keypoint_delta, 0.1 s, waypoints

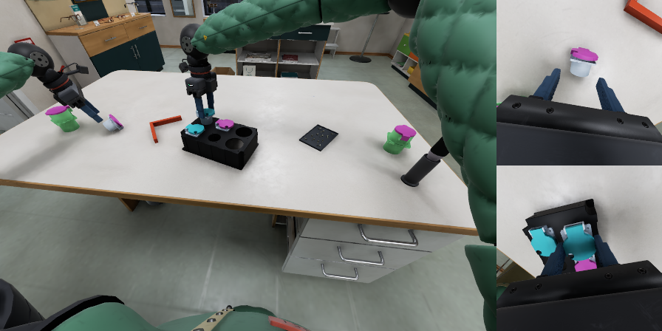R -150 338 602, 0 100 -8, 41 7 91, 51. L -583 370 629, 23 96 18, 62 0 -78, 65. Base. Camera 450, 0 72 70, 100 0 0

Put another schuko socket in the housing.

R495507489509505524502495506 L500500501500501499501501500
